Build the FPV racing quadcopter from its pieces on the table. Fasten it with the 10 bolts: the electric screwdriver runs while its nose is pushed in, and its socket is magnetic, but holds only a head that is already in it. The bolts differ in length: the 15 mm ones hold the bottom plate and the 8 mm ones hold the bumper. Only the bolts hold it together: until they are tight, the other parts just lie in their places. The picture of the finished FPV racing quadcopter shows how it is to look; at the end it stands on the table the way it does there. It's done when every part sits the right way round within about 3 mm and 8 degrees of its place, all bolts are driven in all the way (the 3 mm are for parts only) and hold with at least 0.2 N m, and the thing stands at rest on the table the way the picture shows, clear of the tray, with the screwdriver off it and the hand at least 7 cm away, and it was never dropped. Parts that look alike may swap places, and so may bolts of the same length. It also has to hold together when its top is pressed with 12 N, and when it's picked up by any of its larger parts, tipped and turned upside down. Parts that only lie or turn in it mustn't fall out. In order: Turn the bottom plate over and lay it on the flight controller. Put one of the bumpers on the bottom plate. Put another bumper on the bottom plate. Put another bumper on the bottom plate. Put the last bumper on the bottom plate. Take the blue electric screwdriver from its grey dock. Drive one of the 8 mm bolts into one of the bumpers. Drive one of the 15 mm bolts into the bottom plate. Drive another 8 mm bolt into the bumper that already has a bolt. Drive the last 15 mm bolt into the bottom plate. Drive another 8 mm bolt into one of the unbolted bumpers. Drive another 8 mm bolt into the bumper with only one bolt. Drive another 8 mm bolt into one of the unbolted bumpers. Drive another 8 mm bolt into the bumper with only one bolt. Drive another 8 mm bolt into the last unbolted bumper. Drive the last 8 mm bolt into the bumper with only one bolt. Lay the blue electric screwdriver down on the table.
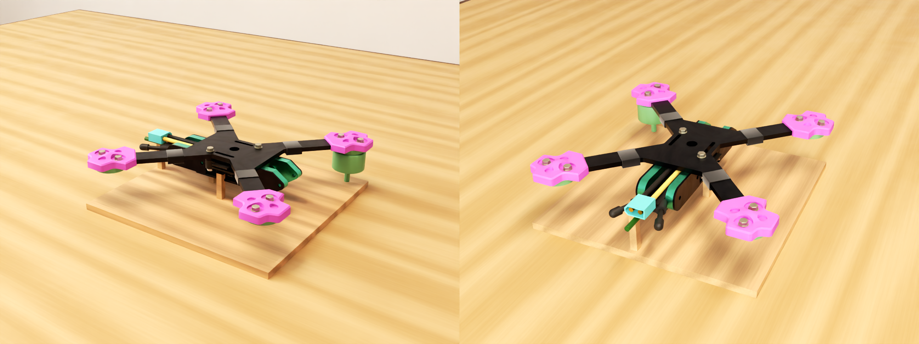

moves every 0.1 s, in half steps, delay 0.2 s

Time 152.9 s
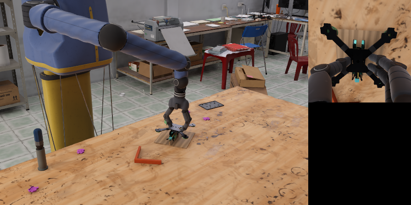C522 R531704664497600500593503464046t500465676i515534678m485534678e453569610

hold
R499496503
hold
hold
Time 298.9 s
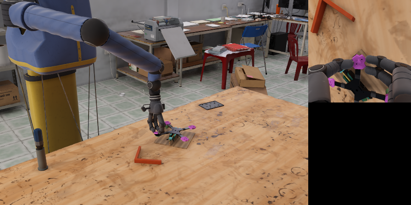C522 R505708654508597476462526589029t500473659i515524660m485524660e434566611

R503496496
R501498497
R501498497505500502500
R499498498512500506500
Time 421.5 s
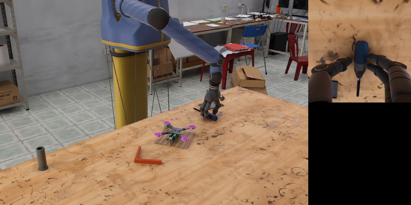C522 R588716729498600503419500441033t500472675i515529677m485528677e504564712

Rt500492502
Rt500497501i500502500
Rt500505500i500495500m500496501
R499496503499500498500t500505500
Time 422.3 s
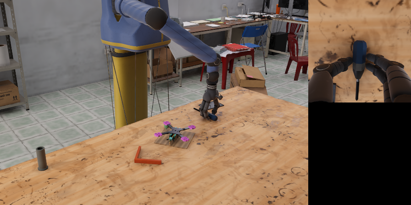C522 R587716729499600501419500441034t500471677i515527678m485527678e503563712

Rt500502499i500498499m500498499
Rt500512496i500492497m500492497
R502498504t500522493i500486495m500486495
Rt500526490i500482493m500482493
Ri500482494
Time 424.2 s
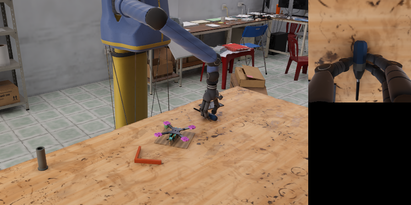C522 R587716729499600501419500441028t500474676i515524678m485524678e503564712

hold
hold
hold
hold
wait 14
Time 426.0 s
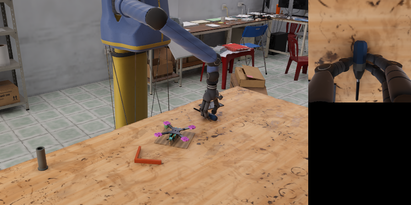C522 R587716729499600501419500441028t500474676i515524678m485524678e503564712

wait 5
R499486503
R498474501
R497458499
R497448499500504500500
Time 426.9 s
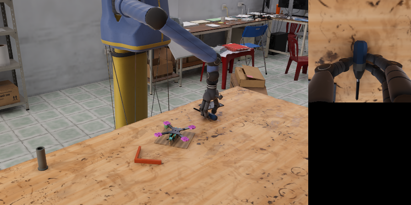C522 R587715729499600501419500441028t500474676i515524678m485524678e502562711

R497450499500512500500
R496462502501522502500
R496462500501536502500
R495454498501550502500
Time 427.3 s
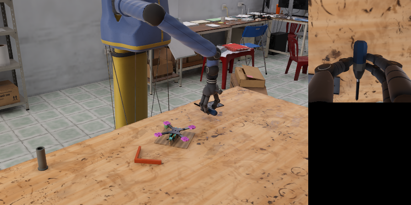C522 R586705728499600501413500451028t500474676i515524678m485524678e499558710

R491440500500562500500e472488489
R487430502500570500500
R487424500500574500500
R487428500501576502500
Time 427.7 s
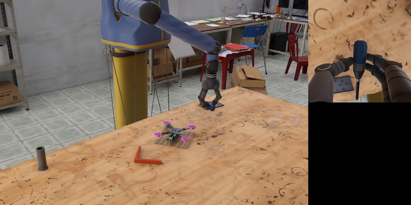C522 R585694727500600501401500489028t500474676i515524678m485524678e492554707

R488424494501576502500e471482492
R488426494501576502500
R488430494500576500500
R488432497500576500500e479472497
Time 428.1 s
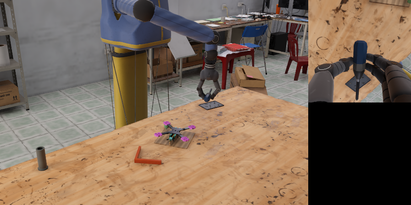C522 R582680726500600501410499544028t500474676i515524678m485524678e485550705

R487430495501574502500e486448502
R488428497501574502500e486450502
R489426496501576502500e487440504
R488428494501576502500e487444504
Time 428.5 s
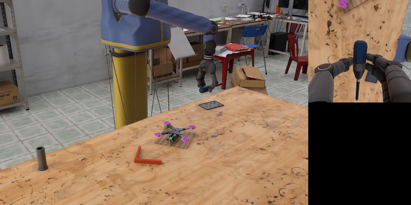C522 R579664725500600501453499588028t500474676i515524678m485524678e479542705

R488428493501576502500e486438507
R485426492500576500500e479446508
R481426489500576500500e474448506
R473434486501576502500e470450508
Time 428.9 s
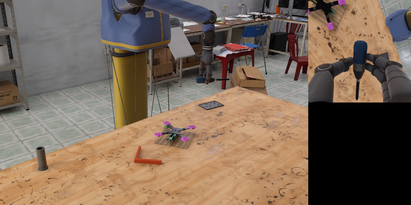C522 R576651723500600501500499600028t500474676i515524678m485524678e475529706

R468434480500576500500
R463442478501576502500e456470501
R455450475502574504500e460460504
R452462474505572506500e463472502
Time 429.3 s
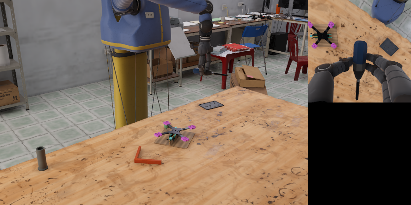C522 R569639719500600501554499584028t500474676i515524678m485524678e466520707

R448476474515570513500e471490499
R447486472527566520500e482494500
R450490471536564518500
R451492468538564515500e463526489
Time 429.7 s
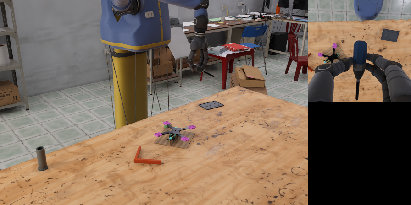C522 R557633713493598517591499542028t500474676i515524678m485524678e460515707

R445496469540564510500
R442498468541564507500e422554482
R441502471540564501500
R445500473540562496500
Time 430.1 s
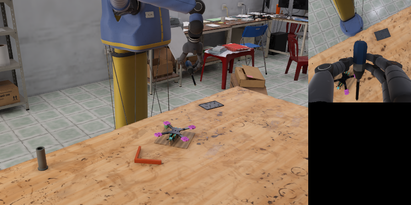C522 R546633706502589546600500495028t500474676i515524678m485524678e446523704

R446506475538560491500
R448512476534556488500
R451518477531554485500e356590518
R456520481529552482500
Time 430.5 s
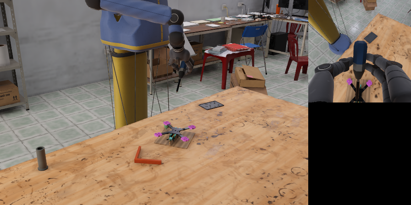C522 R537634701526576560591501459028t500474676i515524678m485524678e418540703

R458522482525550479500
R462524485522550476500e362574549
R466530490519548475500
R470534492518550473500
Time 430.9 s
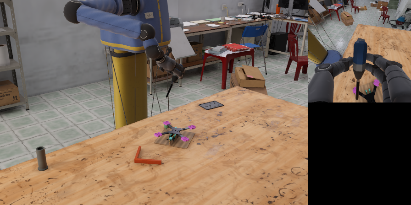C522 R529639697559557557569501427028t500474676i515524678m485524678e389557711

R467540496516550472500
R471534496513548472500
R477536498510548471500
R481538498509548469500
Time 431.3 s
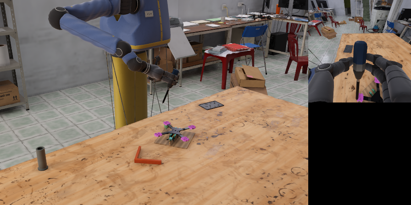C522 R524647695581541541544501410028t500474676i515524678m485524678e367566724

R481540498507550468500
R484542499504552467500
R486542502502552468500
R487538506500546469500
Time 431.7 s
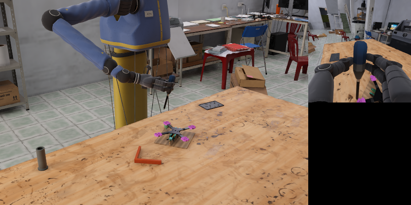C522 R521655693597521512512501401028t500474676i515524678m485524678e358570730

R489530505499538474500
R493524503498528481500
R496522502497520488500e528534484
R496520502497512493500
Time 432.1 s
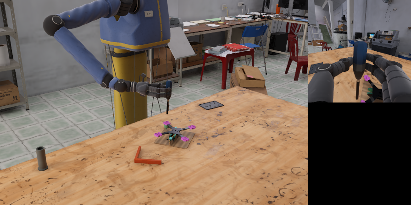C522 R518662692599504485485501401028t500474676i515524678m485524678e361578729

R498518501m500481493
R497516504
R500508504
R502500504
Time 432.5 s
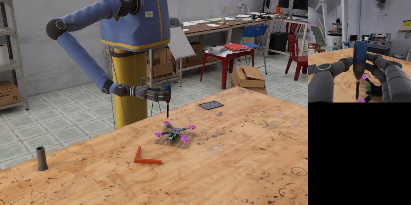C522 R517667691598501480480500402028t500474676i515524678m485524678e364582727

hold
hold
hold
hold
hold
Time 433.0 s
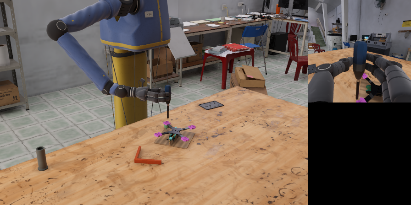C522 R518667691598501480480500402028t500474676i515524678m485524678e365582727

hold
hold
hold
hold
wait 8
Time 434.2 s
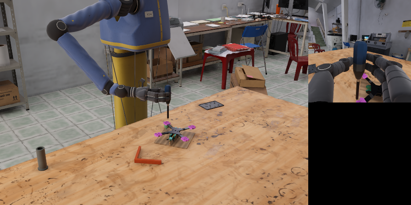C522 R518667691598501480480500402028t500474676i515524678m485524678e365582727

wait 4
Rt500522492
hold
hold
hold
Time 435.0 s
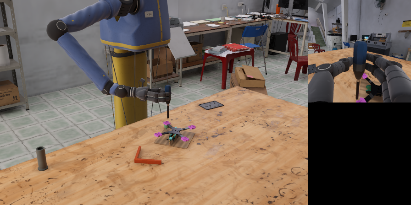C522 R518667691598501480480500402028t500474676i515524678m485524678e365582727

hold
R498500501
R496504497501500502500
R497506495
R498506496499500503500
R499506503
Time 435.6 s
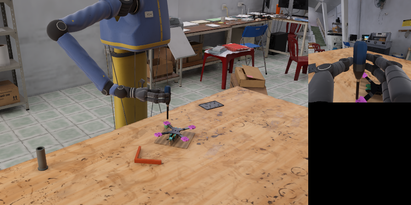C522 R517669690598502480480501402028t500474676i515524678m485524678e365582727

R498502505
R500498504
hold
hold
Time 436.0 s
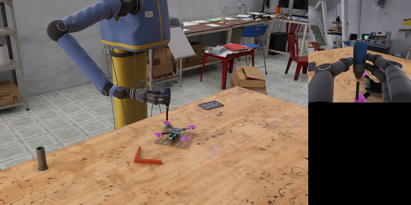C522 R517671690598503480480500402028t500474676i515524678m485524678e365583727

R499496503
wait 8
R501494502
R502494499
R502496499
hold
R502498504
